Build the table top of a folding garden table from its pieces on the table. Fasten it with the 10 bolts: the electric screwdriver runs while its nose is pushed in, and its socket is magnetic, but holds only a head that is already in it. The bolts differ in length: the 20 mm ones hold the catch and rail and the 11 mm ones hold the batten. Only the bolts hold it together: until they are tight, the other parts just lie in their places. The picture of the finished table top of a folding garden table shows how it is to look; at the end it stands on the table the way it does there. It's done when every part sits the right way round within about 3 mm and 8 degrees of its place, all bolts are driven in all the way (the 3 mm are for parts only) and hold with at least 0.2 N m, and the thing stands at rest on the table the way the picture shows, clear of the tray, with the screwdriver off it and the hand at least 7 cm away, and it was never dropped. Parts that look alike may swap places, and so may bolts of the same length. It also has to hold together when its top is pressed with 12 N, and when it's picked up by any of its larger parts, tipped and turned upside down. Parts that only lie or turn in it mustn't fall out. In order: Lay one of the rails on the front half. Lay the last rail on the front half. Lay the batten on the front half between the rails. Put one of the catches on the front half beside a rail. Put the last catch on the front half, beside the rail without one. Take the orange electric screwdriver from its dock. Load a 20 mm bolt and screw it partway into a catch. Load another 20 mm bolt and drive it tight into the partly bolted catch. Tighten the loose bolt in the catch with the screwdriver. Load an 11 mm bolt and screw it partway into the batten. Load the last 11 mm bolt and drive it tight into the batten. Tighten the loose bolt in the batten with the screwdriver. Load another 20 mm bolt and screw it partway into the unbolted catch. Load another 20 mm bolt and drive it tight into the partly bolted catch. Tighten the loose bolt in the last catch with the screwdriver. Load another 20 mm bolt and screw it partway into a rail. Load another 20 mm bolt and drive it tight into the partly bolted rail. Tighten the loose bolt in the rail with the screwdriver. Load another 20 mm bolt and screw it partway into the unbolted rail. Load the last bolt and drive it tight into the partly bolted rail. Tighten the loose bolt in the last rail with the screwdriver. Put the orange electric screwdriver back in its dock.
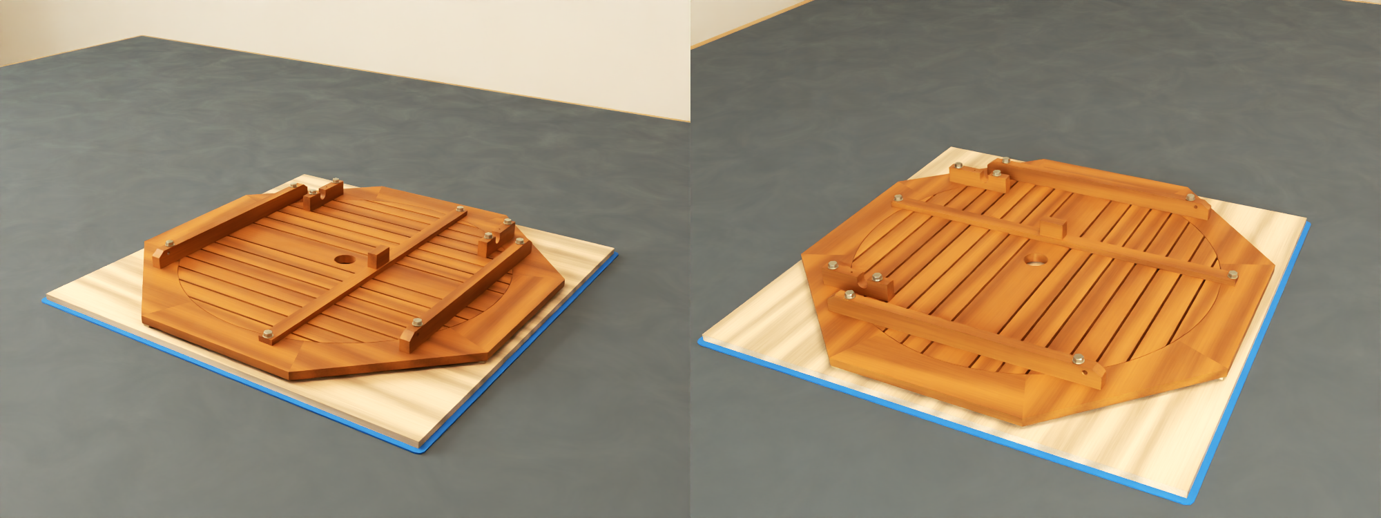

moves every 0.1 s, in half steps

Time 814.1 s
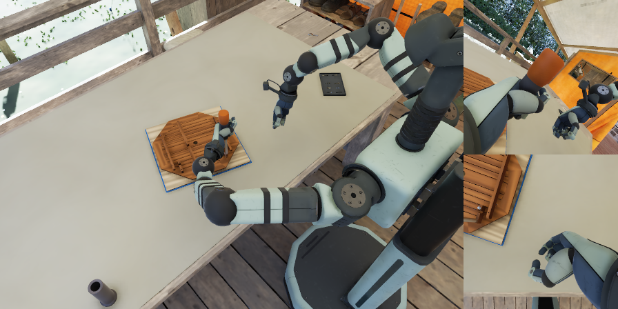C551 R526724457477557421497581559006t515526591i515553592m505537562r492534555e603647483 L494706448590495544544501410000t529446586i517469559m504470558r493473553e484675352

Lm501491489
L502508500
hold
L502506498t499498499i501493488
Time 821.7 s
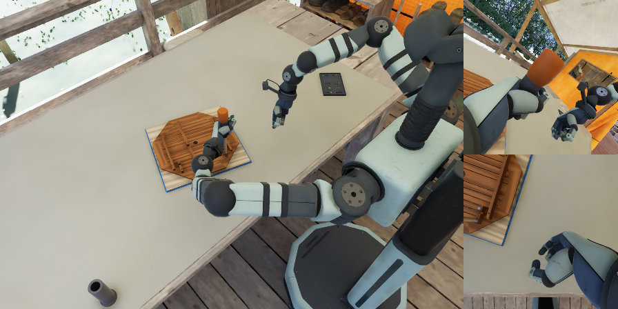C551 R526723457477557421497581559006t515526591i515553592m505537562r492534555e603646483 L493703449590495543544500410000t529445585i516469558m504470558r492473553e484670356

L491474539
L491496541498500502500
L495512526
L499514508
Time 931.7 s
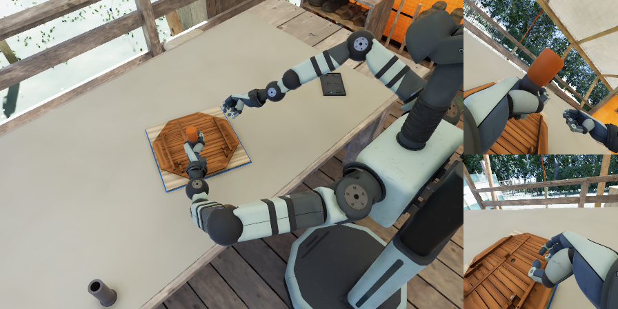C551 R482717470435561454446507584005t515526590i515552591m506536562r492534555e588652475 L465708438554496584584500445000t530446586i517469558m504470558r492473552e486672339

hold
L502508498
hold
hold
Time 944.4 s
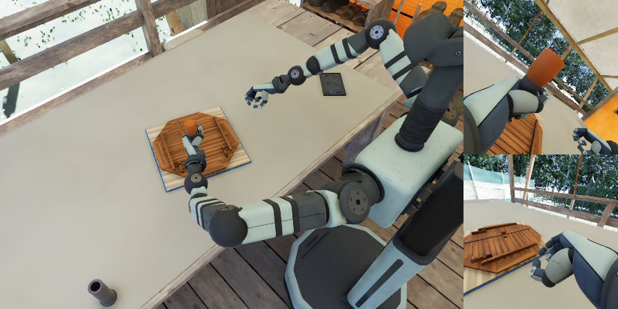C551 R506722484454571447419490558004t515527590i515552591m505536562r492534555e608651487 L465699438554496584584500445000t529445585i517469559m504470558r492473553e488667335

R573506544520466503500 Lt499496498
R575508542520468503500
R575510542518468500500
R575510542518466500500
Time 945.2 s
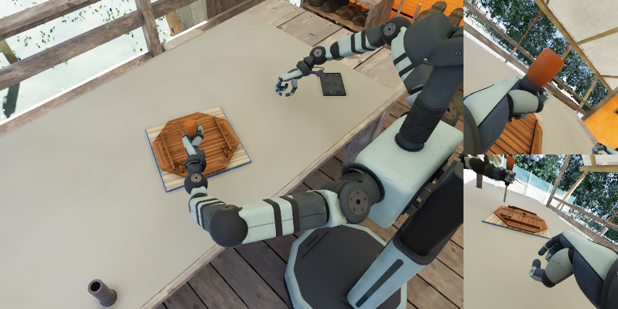C551 R540727504479586454402479505004t515527590i515552591m505536562r492534555e623654494 L465699438554496584584500445000t529445586i517469559m504470558r492473553e488667335

R574508538518466500500
R572510537518468500500
R572512539518468500500
R572512537518468500500 Lm501491488
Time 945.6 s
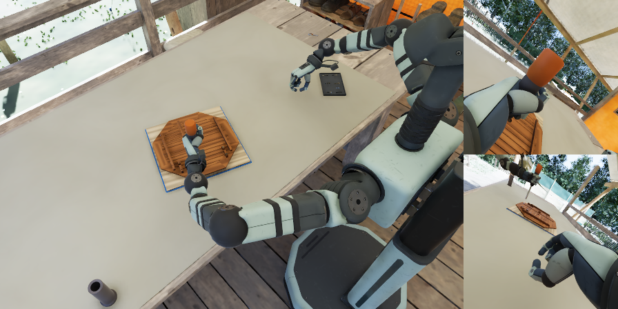C551 R556729513489592463405479477004t515527590i515552591m505536562r492534555e627657496 L465699438554496584584500445000t529445586i517469559m504470558r492473553e488667335

R572512537520468501500 Lt498495497i501493488
R572510537520468501500
R574510538518466500500
R574512538518466500500
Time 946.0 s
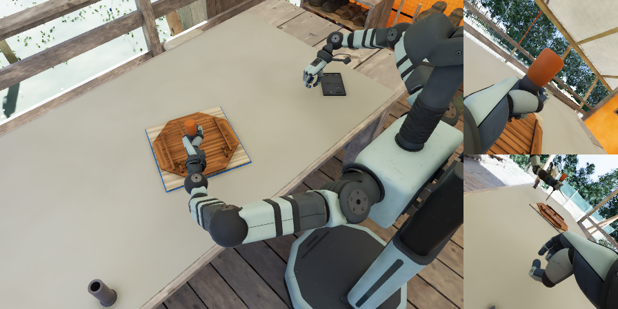C551 R569732520495596473412483455004t515527590i515552591m505536562r492534555e631662498 L465699438554496584584500445000t529445586i516469559m505470558r492473552e488667335

R574512538518468500500 Lm500491489
R574510536520468501500
R574512534520468501500
R570512533518468500500
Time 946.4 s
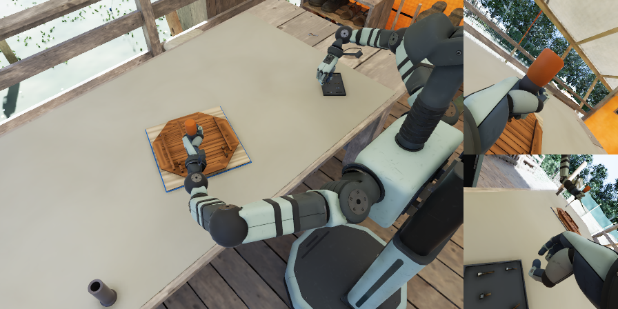C551 R587735530500599488428492431004t515527590i515552591m505536562r492534555e635668500 L465699438554496584584500445000t529445586i516469559m505470558r492473553e488667335

R569512531518470500500 Li502493488
R557518526514474502500
R540530517510482501500
R523534509506490499500 Lt499498499
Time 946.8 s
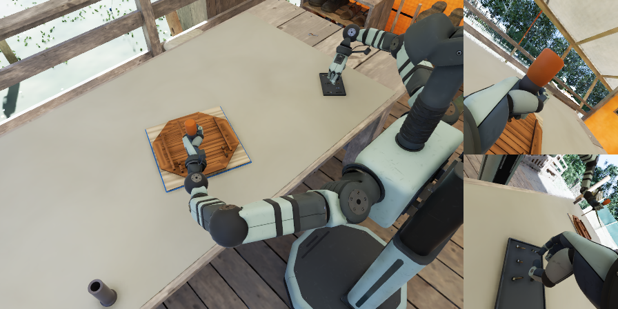C551 R599739537500600499443499418004t515527590i515552591m505536562r492534555e637674501 L465699438554496584584500445000t529445586i517469559m505470558r492473553e488667335

R510528503 Lt500500499
R502518498
Lt500499499
R501500496
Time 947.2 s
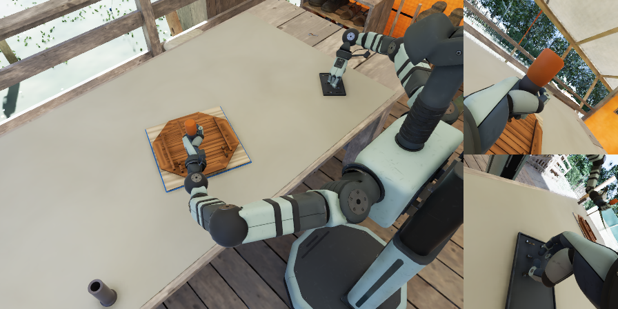C551 R600744537501600500444500417004t515527590i515552591m505536562r492534555e637677501 L465699438554496584584500445000t530447586i517470558m505470558r492473552e488667335

hold
hold
Lr499490493
hold
hold
Li501492488m500491489
hold
hold
Lt499498499
hold
Lt498497499
hold
hold
hold
Lt499496498r499490492
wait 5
Lt498496497
Lt498495497
hold
hold
hold
Lt499495497
hold
Lt499495496
hold
hold
Lr500490492
Lm500491490
hold
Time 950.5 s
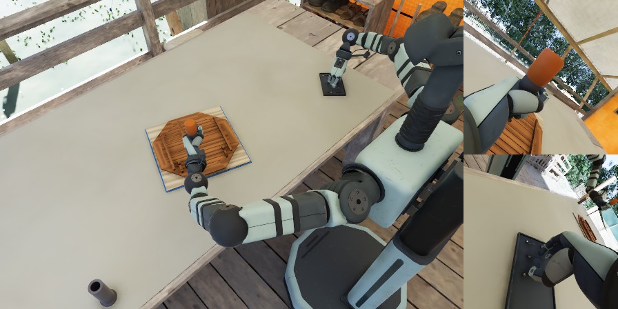C551 R600744537501600500444500417004t515527590i515552591m505536562r492534555e637676501 L465699438554496584584500445000t529445585i517469558m505470558r492473553e488667335

hold
hold
hold
hold
hold
Lt498496498m500491489
Lr499490492
hold
Lt499497498
Lt500499499
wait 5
Lt499497499
hold
hold
Lt498497498
Lt498496498
hold
Lt498496497
hold
Lt499497498
Lt500499499
Lt500499500
Lm501491489
hold
hold
R504502497 Lt499497498
R507508495500502502500
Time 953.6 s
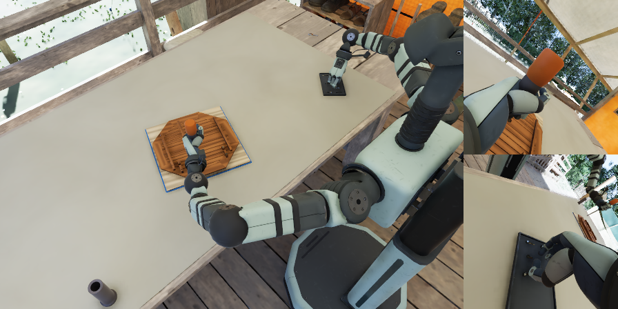C551 R601744537501600500444500417004t515527590i515552591m505536562r492534555e637677501 L465699438554496584584500445000t529447587i517469558m505470558r492473553e488667335

R507512493
R507512493 Lt499497498m500491489
R505508495
R502506496 Lt499496497
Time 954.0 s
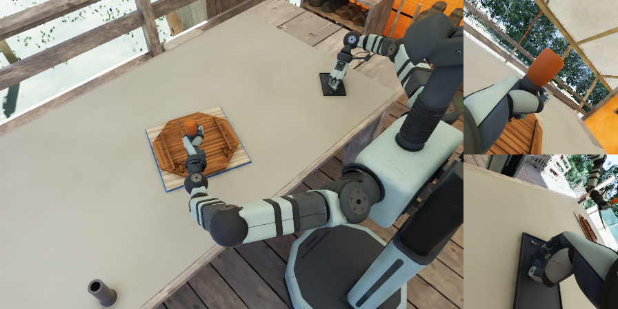C551 R601747536500600500443500418004t515527590i515552591m505536562r492534555e637677501 L465699438554496584584500445000t529446586i517469558m505470558r492473553e488667335

Lr499490493
hold
Lt498496498
hold
hold
Lr499490492
Lt500499499
Lm500491488
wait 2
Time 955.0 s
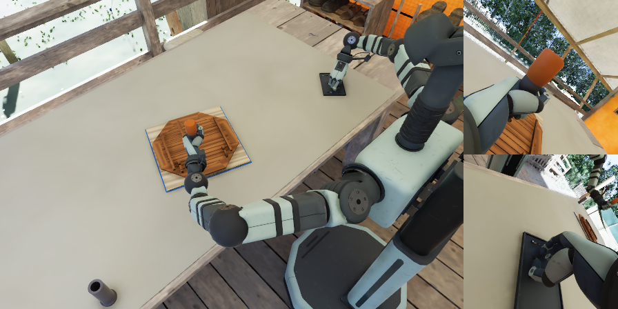C551 R601747536500600500443500418004t515527590i515552591m505536562r492534555e637678501 L465699438554496584584500445000t530446586i517469558m505470558r492473553e488667335

R502502498 Lt499498499
R502504498
R502504496 Lt499497499
R501504496
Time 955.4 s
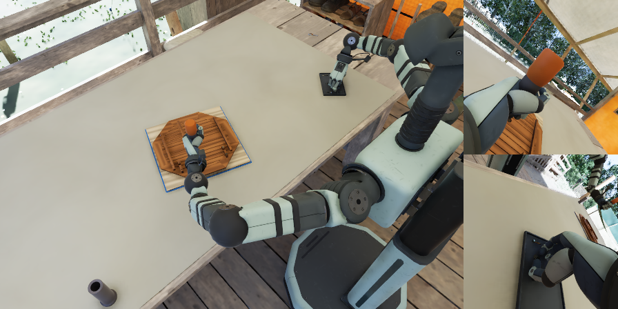C551 R601748536500600500443500418004t515527590i515551591m505536562r492534555e637678501 L465699438554496584584500445000t530446586i517469558m505470558r492473553e488667335

R500504498
R502504498t500502501i500498501 Lt498497498
R502506498t500504501i500496501 Lm500491489
Lt498496498
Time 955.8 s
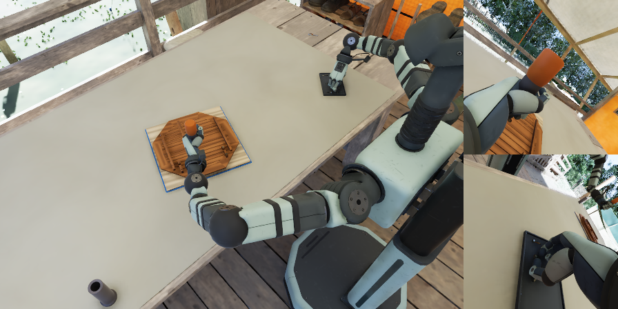C551 R601748536500600500443500418000t515530590i515548591m505536562r492534555e637679501 L465699437554495584584500446000t529446586i517469558m505470558r492472553e488667335

R502504498t500504500i500496501
Ri500496501
Rt500503500i501496500 Lt499496497
Rt500503500i501497500
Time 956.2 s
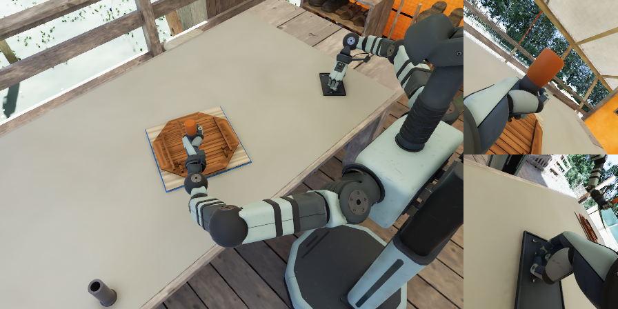C551 R601748536500600500443500418000t515533590i516544591m505536562r492534555e637679501 L465699438554496584584500446000t529446586i517469558m504470558r492472553e488667335

Rt500499500i500501501
Rt500501499i500499499
Rt500503498i500497498m500500497r500500498 Lt499496497
Ri500497499
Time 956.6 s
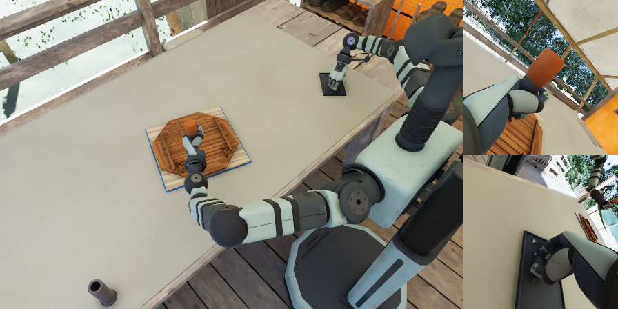C551 R601748536500600500443500418000t514533590i516544590m505537560r492534554e637679501 L465699438554496584584500445000t529445585i517469558m504470558r492472553e488667335

Rr500500497
Rm500500497
Rr500500498 Lt498496498
Rm500500497r500500498
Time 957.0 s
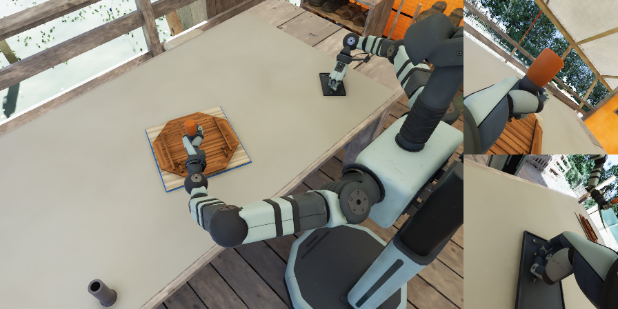C551 R601748536500600500443500418000t514533590i516544591m506537557r492534552e637679501 L465699438554495584584500445000t529445585i517469558m504470558r492472553e488667335

Rm500500497r500500498
Rr500500498
Rm500501498r500501498e498484500
Lt499495497
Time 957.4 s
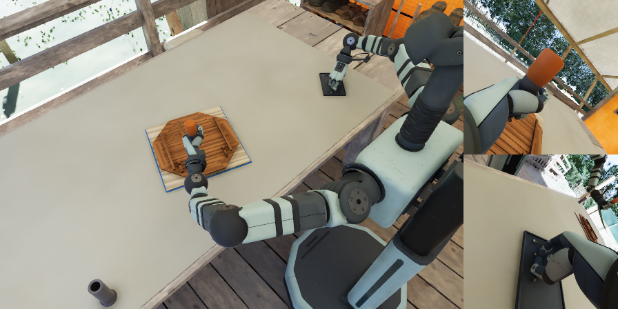C551 R601748536500600500443500418000t514533590i516544591m506537554r492534549e637677501 L465699438554496584584500446000t529446586i517469558m504470558r492472553e488667335

Rr500501499
Rt501503499r500501499
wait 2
Rt501502499
R504500499i500498500m500500501
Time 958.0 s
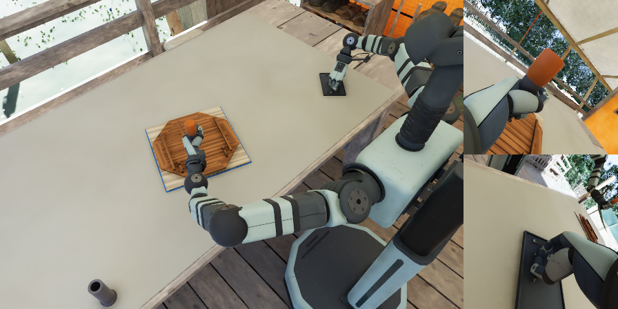C551 R601748536500600500443500418000t515533590i516544591m506538554r492535548e637676501 L465699438554496584584500445000t529445586i517469558m504470558r492472553e488667336

R504496499t500501499i500499500r500500501
R502486498t500500499m500499502r500500502 Lr500490492
R502476496m500499503r500499503
R502474496t500501500
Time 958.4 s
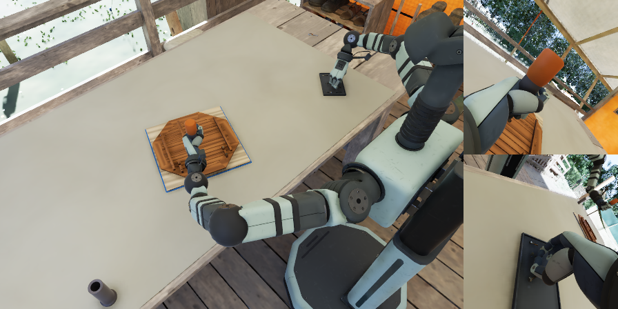C551 R601745537500600500443500418000t515533589i516544591m506536556r492535550e637674501 L465699438554496584584500445000t529445586i517469558m505470558r493473553e488667336

R501476496m500500502r500499502
R500484498m500500502
Lr499490492
hold
hold
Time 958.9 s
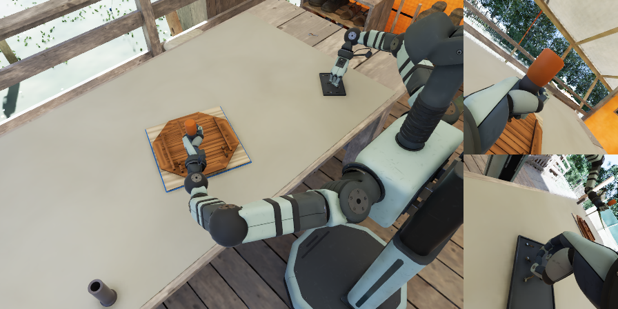C551 R601743537500600500443500418000t515534590i516544591m506536558r492534552e638672501 L465699438554496584584500446000t529445586i517469558m504470558r492473552e488667335

R502498496
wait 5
Li502492489m500491490
hold
hold
Lt499499499
hold
Lt500499500
Lt500499500
hold
Li501493488
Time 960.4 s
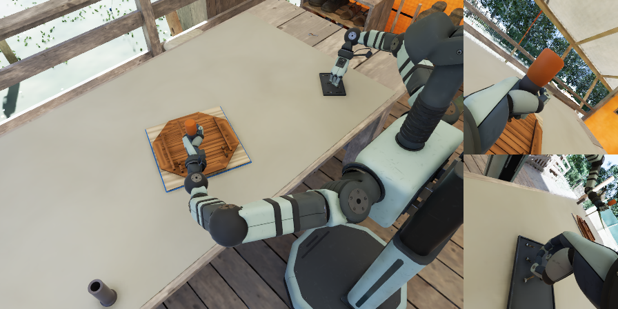C551 R601743536500600500443500418000t515534590i516544591m506536559r492534552e638672501 L465699438554496584584500445000t530447587i517469559m504470558r492473553e488667335

Lr499490492
Lm501491489
hold
Lt499498498
Lm500491489
Lt498497498
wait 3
Lt500499499
Lt500499500
hold
hold
Lt499498499
Rt500499500r500500501 Lt499497498
Rt500497500i500503500m500500502r500500502
Rt500495501i499506501r500500503
Rt500495501i499507501r500500503 Lt498497498
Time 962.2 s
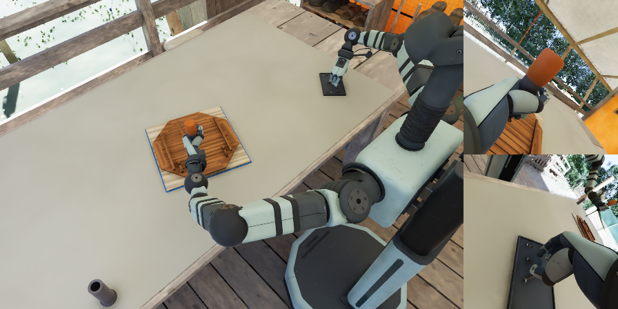C551 R601743536500600500443500418000t515530590i515548591m506536560r492534554e638672501 L465699438554496584584500445000t530446586i517469559m505470558r492473552e488667336

Rm500500502 Lt498496498i501492488
hold
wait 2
R500496498
R498494500
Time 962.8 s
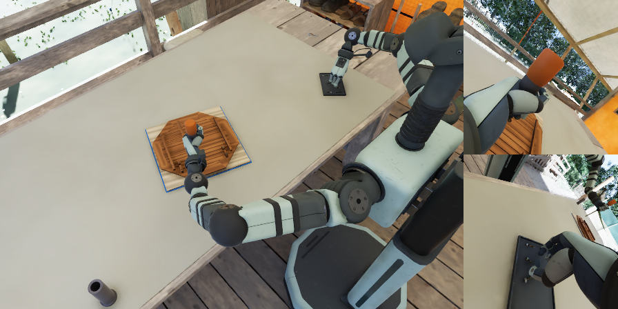C551 R601742536500600500443500418003t515528591i515551592m506536562r492534556e638672501 L465699438554496584584500445000t529446586i516469559m505470558r492473552e488667336

R496492501 Lt499496497m500491488
R496492503
R496494501
hold
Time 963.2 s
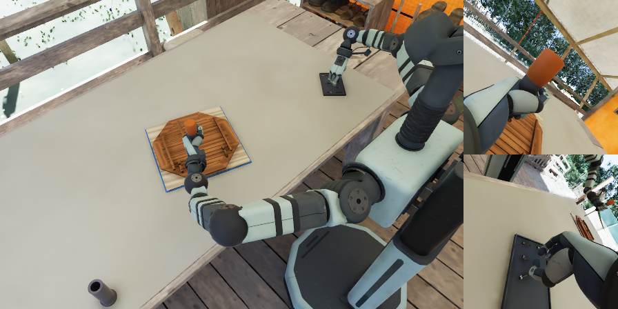C551 R600741537500600500443500418003t515528591i515551592m506536562r492534556e637672501 L465699438554496584584500445000t529446585i516469559m505470558r492473552e488667335

Lt499496498
hold
hold
Lt499495497
hold
hold
Lm500491489
hold
hold
hold
hold
Lt498495497r499490493
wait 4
Li502493488
hold
hold
Lt499498499
Lt500499499
Lt500500499
hold
hold
Lr499490492
Lt499498499
hold
Lt499497499r500490492
Lt499498500i501492488
hold
hold
hold
Lt499498498
Lt499497498
hold
Lt499497498r499490492
hold
hold
Lt499496498m500491490
hold
Lt498496498
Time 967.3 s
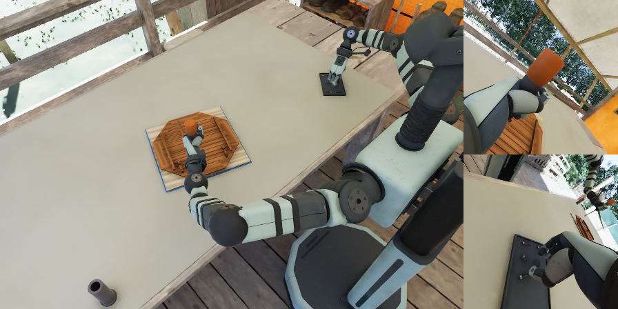C551 R600741537500600500443500418003t515528591i515551592m506536562r492534556e637672501 L465699438554496584584500445000t529446586i517469558m504470558r492473552e488667335

hold
hold
hold
hold
hold
hold
Lt499496497
hold
Lt499495497
hold
Lm501491489r499490493
hold
hold
hold
Lm500491489
Lr499490492
Lt498495497
hold
hold
hold
hold
hold
hold
Lm500491489
hold
hold
Lt498495496
hold
hold
hold
Lt499496497
hold
hold
Lt499496498
hold
hold
hold
hold
hold
hold
Lr500490492
hold
hold
hold
hold
Lr499490492
hold
hold
hold
hold
Lm500491488
hold
hold
hold
hold
Lt498496498
Lm500491489
hold
hold
hold
hold
Lt498495497r499490492
hold
hold
hold
Lt499495496
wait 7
Li502493488
hold
hold
Lt499499500
hold
Lt499500500
Lt500499499
hold
hold
hold
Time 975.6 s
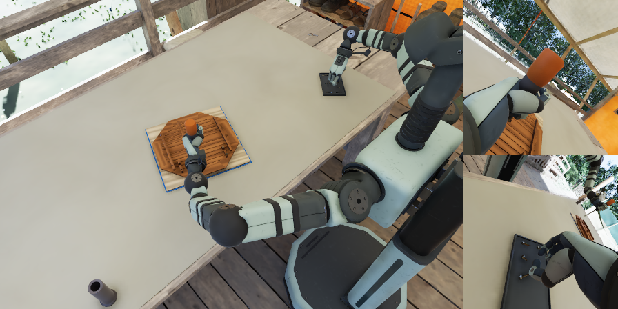C551 R600741537500600500443500418003t515528591i515551592m506536562r492534556e637672501 L465699438554496584584500445000t530447586i517469558m505470558r492473552e488667335

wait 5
Li501492489
hold
Lm501491490
Lt499498499
hold
Lt498497499
hold
hold
Lm500491489
Lt499497498
hold
Lt498496498
Lm500491489r499490493
hold
Lt500498499
Lt500499499
Li501493488
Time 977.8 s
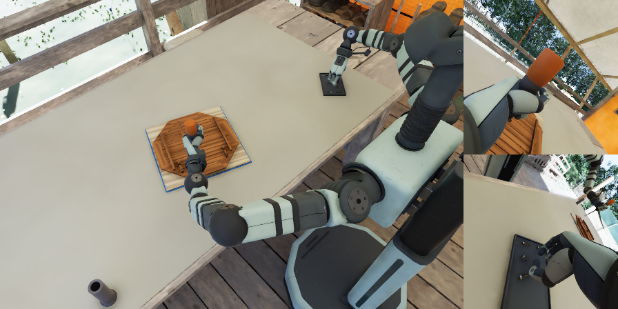C551 R600741537500600500443500418003t515528591i515551592m506536562r492534556e637672501 L465699438554496584584500445000t529447586i517469559m505470558r492472553e488667335

hold
hold
Lt499498498
Lt499497498
hold
Lr499490492
hold
Lt499497499
hold
Lt499496498r500490492
hold
hold
Lt498496498
hold
hold
Lt499496497r499490492
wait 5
Lt498496497
hold
Lm499491489
Lt499496497
hold
hold
Lt499496498
Lm501491488
hold
hold
hold
hold
Li502493488m500491489
hold
hold
Lt499498499
Lt500499500
hold
Lt499499499
hold
hold
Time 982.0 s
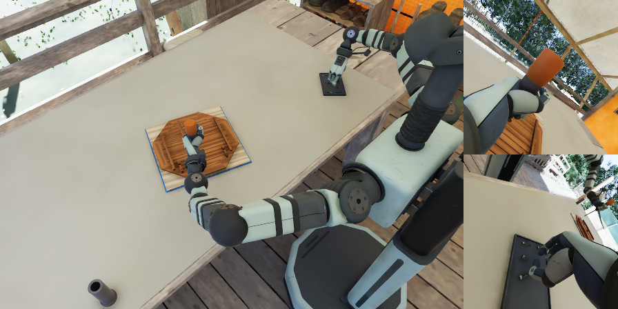C551 R600741537500600500443500418003t515528591i515551592m506536562r492534556e637672501 L465699438554496584584500445000t530447586i517469559m505470558r492473553e488667335

hold
hold
hold
Li501493488
Lr499490492
hold
hold
Lt499498499
hold
Lt499497499
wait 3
Lt499496498
hold
R502492498
R502484498 Lt498496497
R504480499502506500500
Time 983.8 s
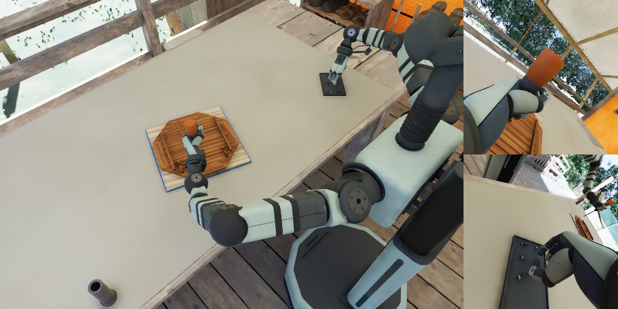C551 R600739538500600500443500418003t515528591i515551592m506536562r492534556e638671501 L465699438554496584584500445000t529446586i517469558m504470558r492473552e488667335

R508482499502514500500
R508500499500514500500 Lt498496497
R506524501500510500500 Lm501491489
R502532498
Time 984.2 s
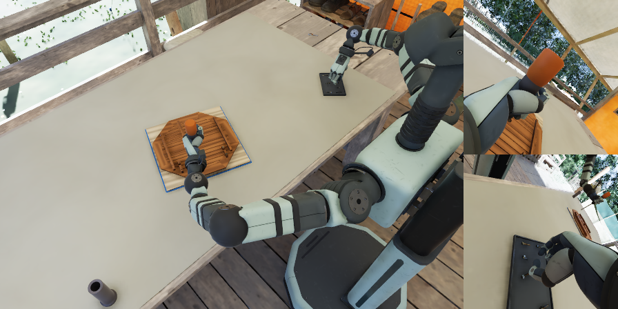C551 R601741538500600500436501423003t515528591i515551592m506536562r492534556e639670500 L465699438554496584584500446000t529445585i517469558m505470558r492473552e488667335

R500524498 Lt499496498
R501512496 Li501492488
Lt499497499
hold
hold
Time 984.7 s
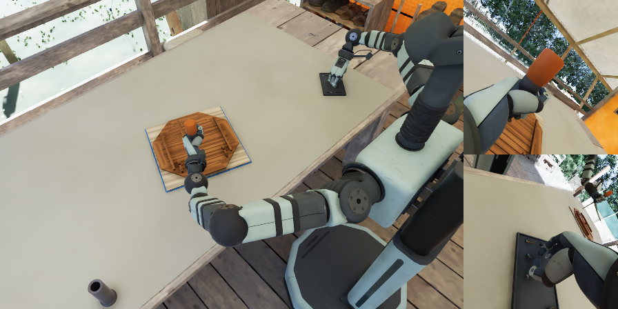C551 R601744538500600500436501423003t515528591i515551592m506536562r492534556e638672501 L465699438554496584584500445000t529446586i516469558m505470558r492473552e488667335

Lm500491489
hold
Lt499496497
hold
hold
hold
hold
hold
hold
Lt499496497
Lm500491490
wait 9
Lt498496498m500491489
hold
hold
hold
Lt499495498i502493488
hold
hold
Lt499498498
Lt500499499
hold
hold
Lr500489493
hold
hold
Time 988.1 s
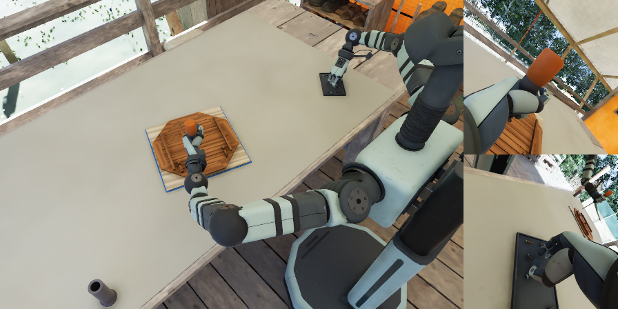C551 R601744538500600500436501423003t515528591i515551592m506536562r492534556e638672501 L465699438554496584584500445000t530447587i517469558m505470558r493472553e488667336

hold
Lr499490492
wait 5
Lr499490492
hold
Li501492488
hold
hold
hold
R502502496 Lt499498498
R505506495500500502500
R507508493 Lt498497498
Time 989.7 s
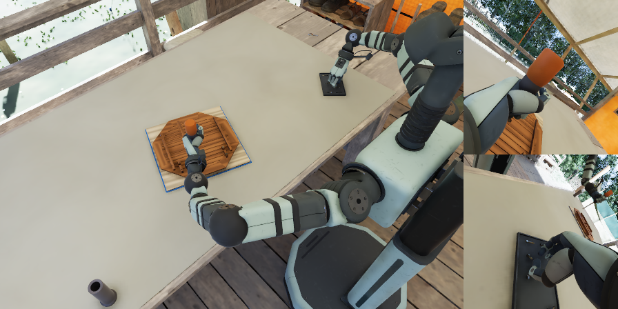C551 R601744538500600500436500423003t515528591i515551592m506536562r492534556e638672501 L465699438554496584584500445000t530447586i517469558m505470558r492472553e488667336

R509512493 Lt498497498
R507512493 Lr499490492
R505510495 Li501492489
R502506496 Lt499497498
